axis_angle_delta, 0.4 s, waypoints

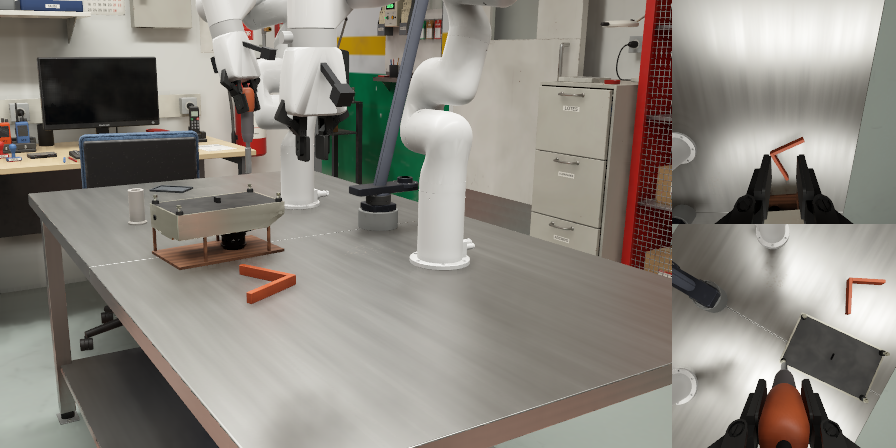R 328 -51 322, -15 26 -95, 86 50 1, 34. L 441 481 290, 0 0 -100, 100 0 0, 25. Camera 983 1499 439, -48 -84 -23, -87 50 0

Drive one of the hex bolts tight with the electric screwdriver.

right position: 0.2 0.1 -1.1; rotation: 0.05 1.00 -0.01 1.2; gripper: 0.0
left position: 0.0 0.0 0.0; rotation: 0.08 0.90 0.44 0.1
